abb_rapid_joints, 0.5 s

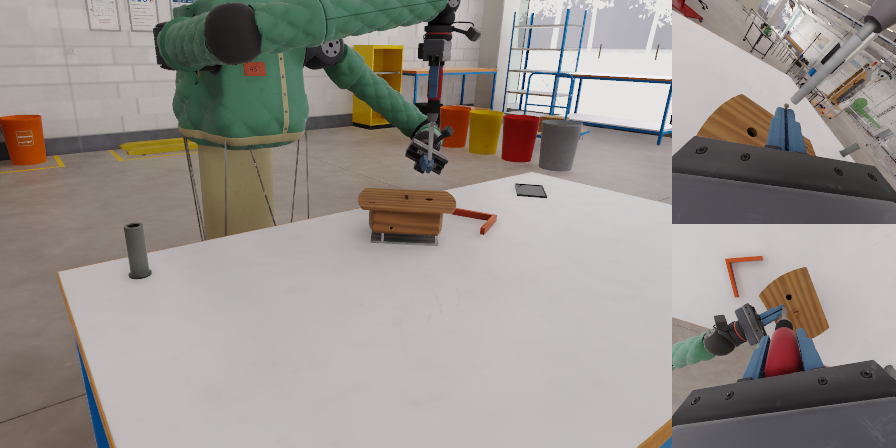R joints 93 10 -80 96 -87 99 -127, 685 195 372, 0 0 -100, 56 -83 0, 35. L joints 9 56 -29 128 -145 13 45, 674 198 179, 73 -68 -9, -57 -68 46, 2. Torso joints 681. Camera 1578 -705 477, -78 53 -34, 56 83 1
T_ROB_R: MoveAbsJ [92.5,9.9,-80.5,96.2,-87.0,99.2,-127.5], vmax, fine, tool0;
T_ROB_R: g_MoveTo 35.1;
T_ROB_L: MoveAbsJ [9.2,55.7,-29.3,127.7,-144.7,13.2,44.6], vmax, fine, tool0;
T_ROB_L: g_MoveTo 1.8;
Set_torso [681.2];

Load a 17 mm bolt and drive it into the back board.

T_ROB_R: g_MoveTo 25.1;
T_ROB_L: MoveAbsJ [7.6,53.9,-26.6,128.3,-141.9,14.8,40.8], vmax, fine, tool0;
T_ROB_L: g_MoveTo 0.3;
